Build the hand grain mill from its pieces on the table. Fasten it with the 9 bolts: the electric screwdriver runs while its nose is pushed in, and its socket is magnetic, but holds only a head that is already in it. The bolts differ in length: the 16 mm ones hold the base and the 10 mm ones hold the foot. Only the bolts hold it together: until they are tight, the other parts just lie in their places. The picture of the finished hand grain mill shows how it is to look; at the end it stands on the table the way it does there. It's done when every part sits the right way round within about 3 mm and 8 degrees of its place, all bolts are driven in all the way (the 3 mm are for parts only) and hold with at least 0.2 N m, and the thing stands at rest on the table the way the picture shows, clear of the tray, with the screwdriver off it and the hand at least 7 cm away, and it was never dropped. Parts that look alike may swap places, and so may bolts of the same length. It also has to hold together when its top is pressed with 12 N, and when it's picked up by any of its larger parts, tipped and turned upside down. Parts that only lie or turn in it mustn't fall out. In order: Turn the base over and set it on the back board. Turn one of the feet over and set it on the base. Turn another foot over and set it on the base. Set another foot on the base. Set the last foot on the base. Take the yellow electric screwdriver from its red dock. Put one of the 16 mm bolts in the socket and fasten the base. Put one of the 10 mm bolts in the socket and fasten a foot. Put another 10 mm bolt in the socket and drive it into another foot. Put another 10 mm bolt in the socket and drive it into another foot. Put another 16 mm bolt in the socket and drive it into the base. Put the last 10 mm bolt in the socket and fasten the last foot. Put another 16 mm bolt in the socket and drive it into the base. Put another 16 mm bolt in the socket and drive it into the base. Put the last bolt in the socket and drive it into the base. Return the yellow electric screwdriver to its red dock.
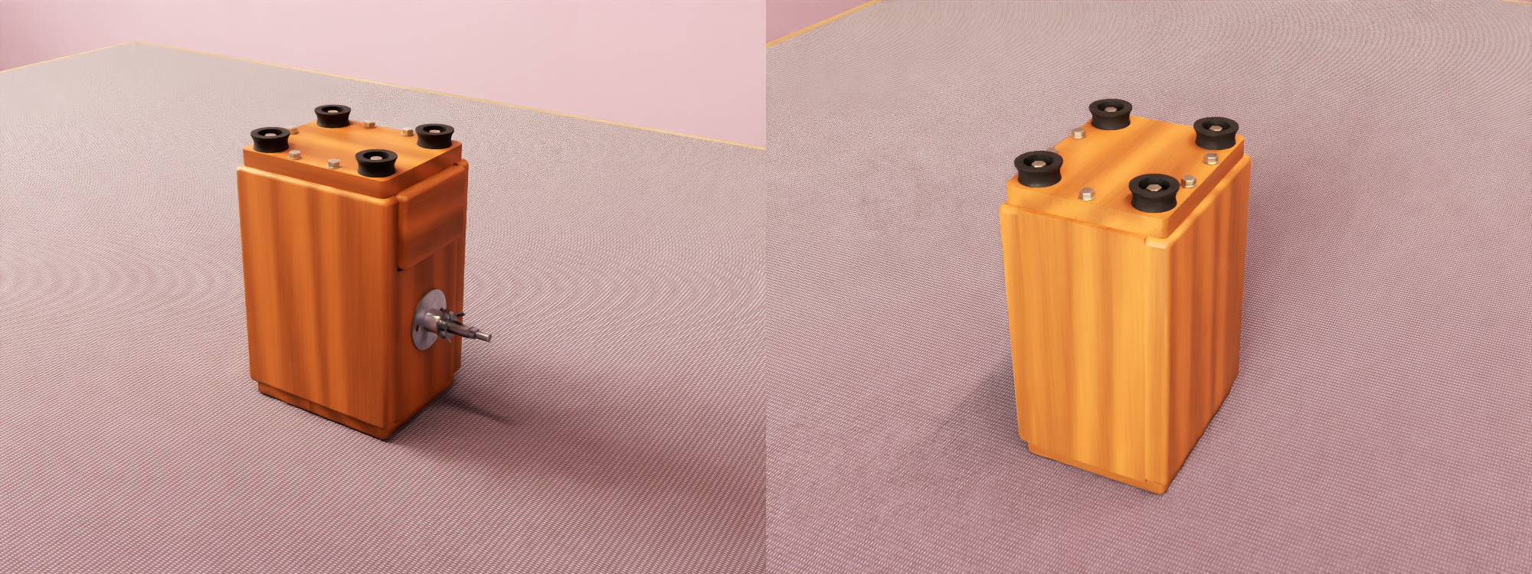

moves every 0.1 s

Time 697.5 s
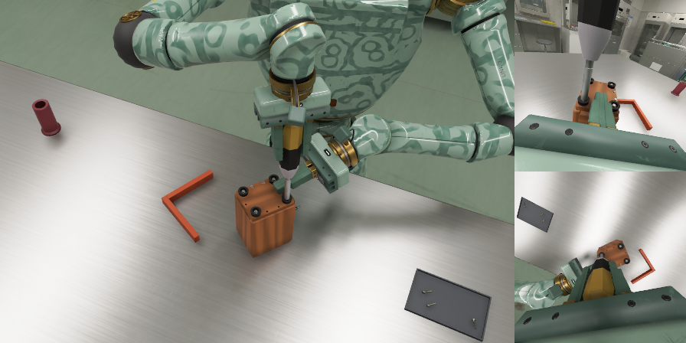C551 R515662392502599487403499476034e451632430 L510694398412522457456502590000e630684424

R499504498
hold
hold
R500504499
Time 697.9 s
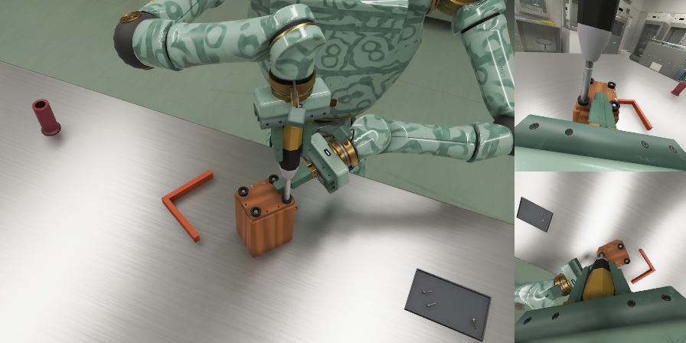C551 R515663392502599487403499476034e451632430 L510694398412522457456502590000e630684424

hold
hold
hold
hold
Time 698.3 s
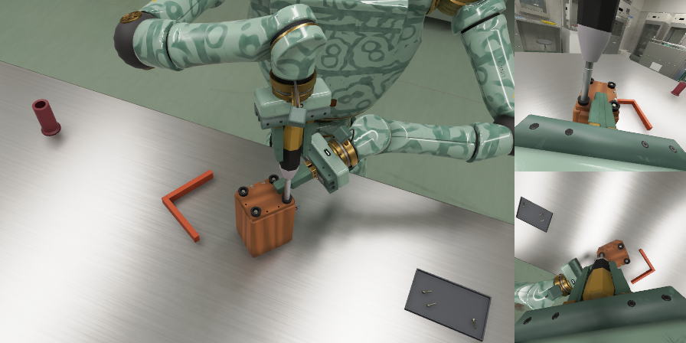C551 R515663392502599487403499476034e452632430 L510694398412522457456502590000e630684424

R499504499
hold
hold
hold
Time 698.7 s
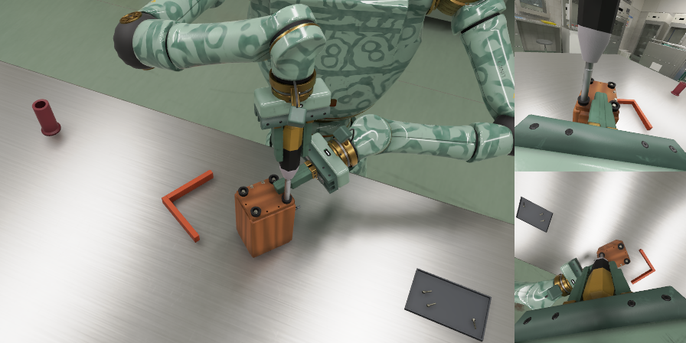C551 R515663392502599487403499476034e451632430 L510694398412522457456502590000e630684424

hold
hold
R500504498
hold
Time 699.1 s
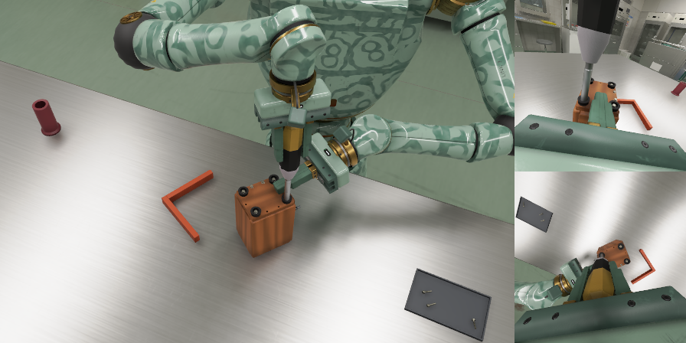C551 R515663392502599487403499476034e452632430 L510694398412522457456502590000e630684424

R499504499
hold
R499504499
hold
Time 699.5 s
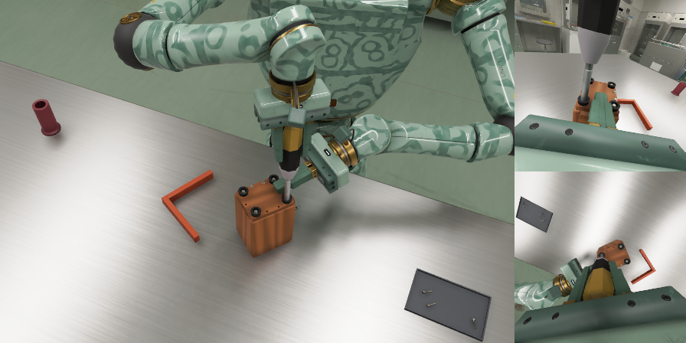C551 R515663392502599487403499476034e451632430 L510694398412522457456502590000e630684424

hold
hold
hold
hold
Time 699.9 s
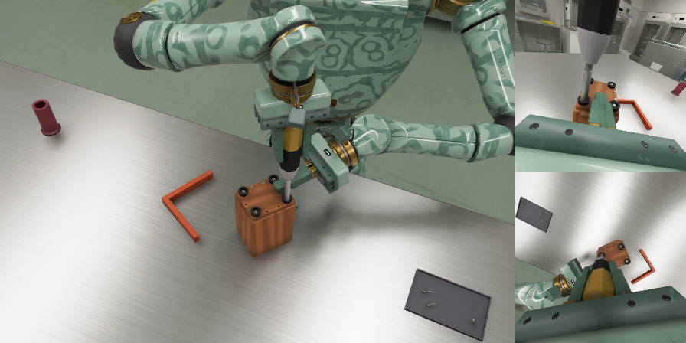C551 R515663392502599487403499476034e451632430 L510694398412522457456502590000e630684424

R500504499
hold
hold
R499504498
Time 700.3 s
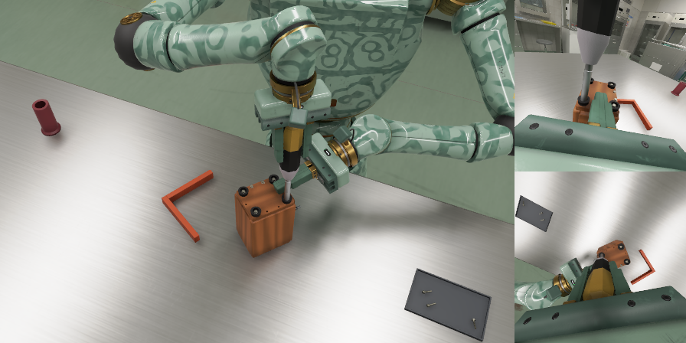C551 R515664392502599487403499475034e452633430 L510694398412522457456502590000e630684424

hold
hold
hold
hold
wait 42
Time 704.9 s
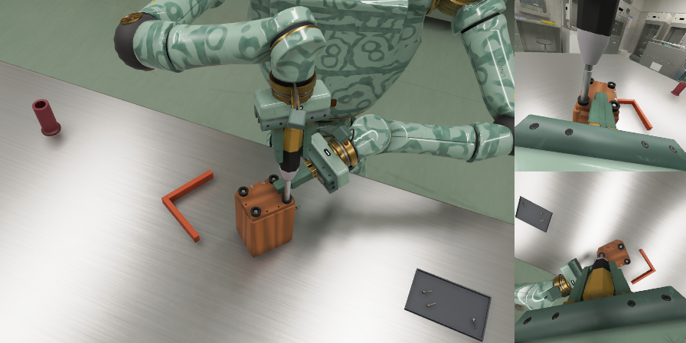C551 R515664392502599487403499476034e452633430 L510694398412522457456502590000e630684424

hold
hold
hold
hold
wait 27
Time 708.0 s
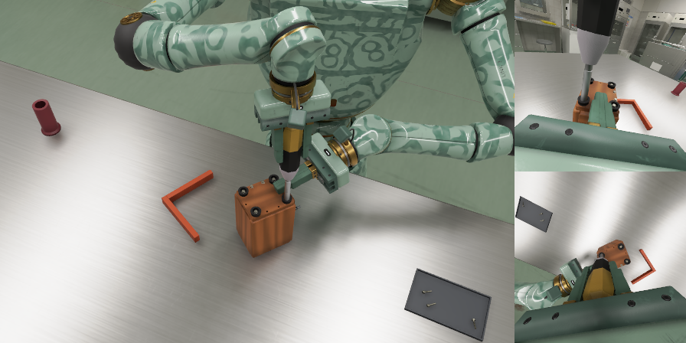C551 R515664392502599487403499476034e452633430 L510694398412522457456502590000e630684424

hold
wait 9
R499502499
R500500499
R500497499 L501516500
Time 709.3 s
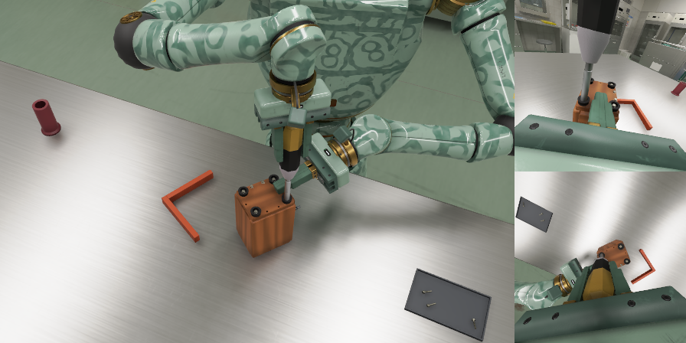C551 R515663392502599487403499476034e452632430 L510694398412522457456502590000e630684424

R500492499e502497499 L501515500
R499486499 L501513500
R499481499 L501510500
R500481499 L502506501
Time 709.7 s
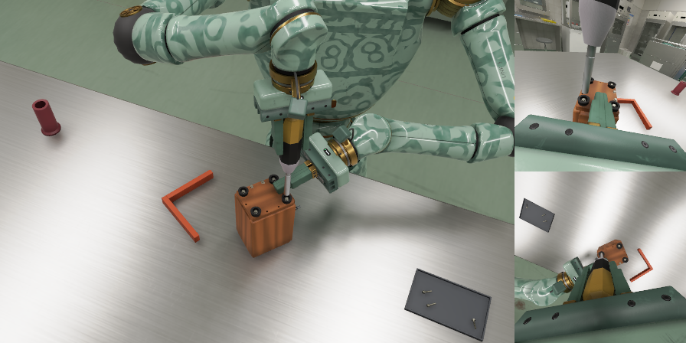C551 R515658392502599488403499476034e452629430 L510694398413524457456501590000e630683423

R500485500 L504501502
R500490500 L509495505
L515490508
L523487512
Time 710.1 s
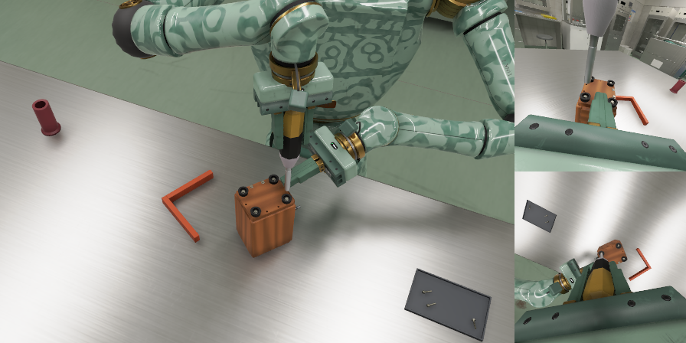C551 R515654392502599488403499476034e453625431 L514692400413526457456501590000e633680423

L531487514501500498500
L536489513502500496500
L539492508504500494500
L539498500506500491500
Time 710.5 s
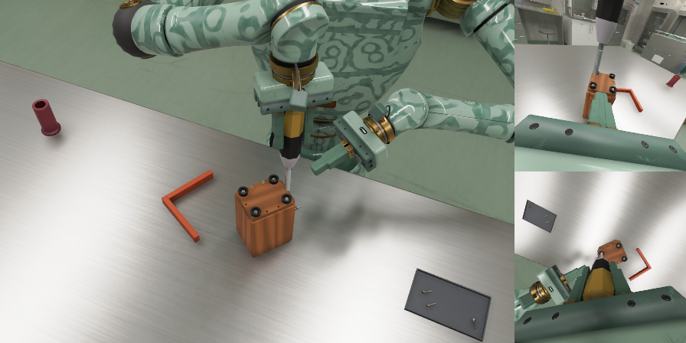C551 R515654392502599488403499476034e453625431 L529688404415534458456500590000e646672425

L540503492508500487500
L539507484509499485500
L537511477510499484500
L536514473511499483500
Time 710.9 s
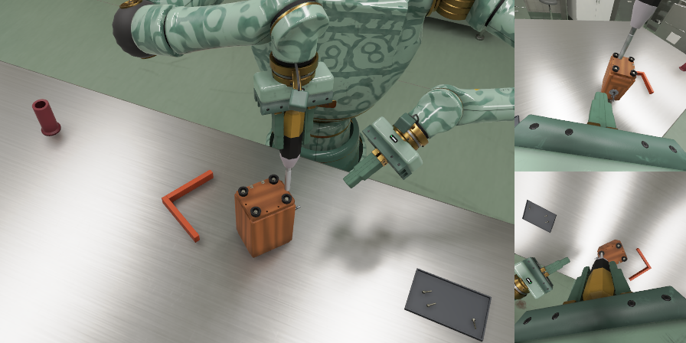C551 R515654392502599488403499476034e453625431 L545691396425556463455499589000e657654426

L534516472511499483500
L533517472510499483516
L532517473510499483500
L532518472510498483500
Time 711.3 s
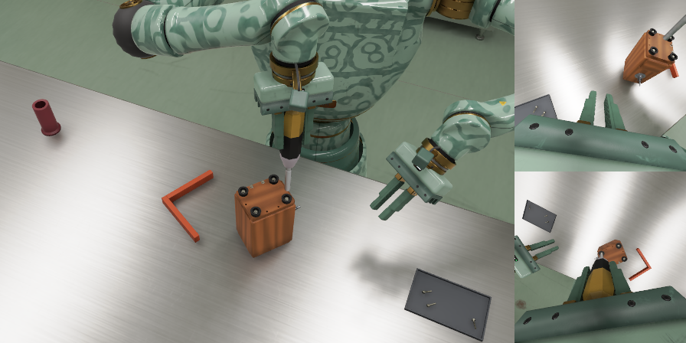C551 R515655392502599488403499476034e453625431 L559698384442576472453497588016e657641425

L531519472509498483500
L530521472509499483500
L529521472510499483500
L529521473510498483500
